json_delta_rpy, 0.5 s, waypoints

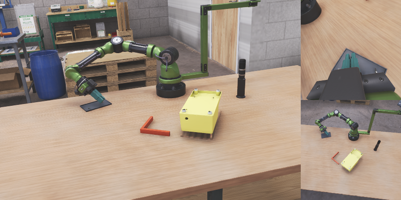R 28 -398 33, 36 62 -69, 86 -51 -1, 6. Camera 1510 -410 604, -91 17 -38, 21 97 -7

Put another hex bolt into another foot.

{"arm": {"position": {"x": 61.9, "y": 124.2, "z": 126.5}, "rotation": {"roll": 1.6, "pitch": 18.1, "yaw": -13.7}, "grip": 0.00}}
